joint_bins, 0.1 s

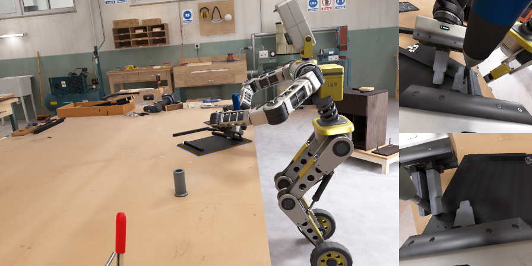R joints 72 18 -101 101 -149 30 47, 435 132 23, 36 73 -57, 90 -44 1, 0. L joints 60 51 -73 84 -47 85 -96, 383 154 55, -45 -74 -50, -86 50 2, 11. Torso joints 312. Base. Camera 317 1846 521, 15 -95 -26, -99 -13 -8

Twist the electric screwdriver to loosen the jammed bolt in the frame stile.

128 128 128 128 128 128 128 0 118 125 143 128 120 134 132 0 128 128 128 128
